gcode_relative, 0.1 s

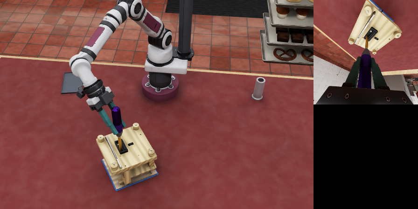R 476 -83 246, 29 50 -82, -87 50 0, 29. Camera 1340 169 1224, -71 -10 -70, -13 99 -1

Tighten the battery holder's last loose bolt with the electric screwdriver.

G91 G1 X0.0 Y0.2 Z-0.5 A0.0 B0.0 C0.0 S0.0
